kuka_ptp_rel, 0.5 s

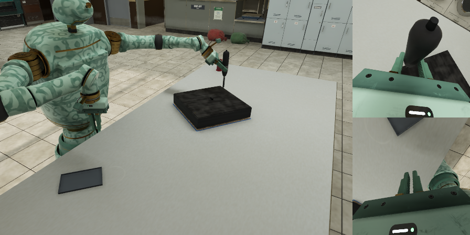R joints 98 54 -84 132 126 -114 -4, 400 -200 888, 0 0 -100, -87 -50 0, 9. L joints 79 70 -59 87 69 -67 60, 662 546 955, 72 27 -64, 35 -94 0, 35. Torso joints 220. Base. Camera 1084 -761 1407, -43 75 -50, 87 49 0

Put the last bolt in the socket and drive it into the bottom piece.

R: PTP_REL {A1 0.30, A2 0.03, A3 0.05, A4 0.07, A5 0.31, A6 -0.11, A7 0.11}
R: GRIP(9.7)
L: PTP_REL {A1 2.32, A2 0.54, A3 -3.02, A4 0.08, A5 0.44, A6 0.93, A7 0.52}
L: GRIP(25.8)
SET_torso({t1 -1.4})
